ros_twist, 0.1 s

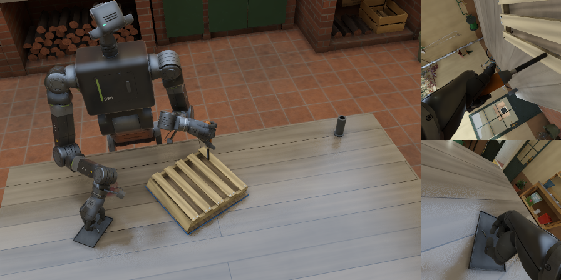R 446 -161 20, 4 -4 -100, 67 -74 5, 2, tips 17 34 106, 18 59 108, 7 44 74, -10 40 66, -21 39 60. L 200 385 214, -45 84 -31, -89 -44 9, 0, tips 65 -96 78, 21 -30 71, 6 -28 60, -11 -27 53, -27 -37 67. Base. Camera 1530 158 1415, -72 11 -68, 18 98 -4

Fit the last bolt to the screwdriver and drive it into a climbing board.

right_twist: {linear: {x: 0.011, y: 0.002, z: -0.006}, angular: {x: 0.00, y: 0.00, z: 0.00}}
right_gripper: {position: 0.003}
right_thumb: {thumb_x: 0.000, thumb_y: 0.000, thumb_z: 0.000}
right_index: {index_x: 0.000, index_y: 0.000, index_z: 0.000}
right_middle: {middle_x: 0.000, middle_y: 0.000, middle_z: 0.000}
right_ring: {ring_x: 0.000, ring_y: 0.000, ring_z: 0.000}
right_little: {little_x: 0.000, little_y: 0.000, little_z: 0.000}
left_twist: {linear: {x: 0.013, y: 0.001, z: -0.003}, angular: {x: 0.00, y: 0.00, z: 0.00}}
left_gripper: {position: 0.000}
left_thumb: {thumb_x: 0.000, thumb_y: 0.000, thumb_z: 0.000}
left_index: {index_x: 0.000, index_y: 0.000, index_z: 0.000}
left_middle: {middle_x: 0.000, middle_y: 0.000, middle_z: 0.000}
left_ring: {ring_x: 0.000, ring_y: 0.000, ring_z: 0.000}
left_little: {little_x: 0.000, little_y: 0.000, little_z: 0.000}
cmd_vel: {linear: {x: -0.032, y: 0.000}, angular: {z: 0.00}}
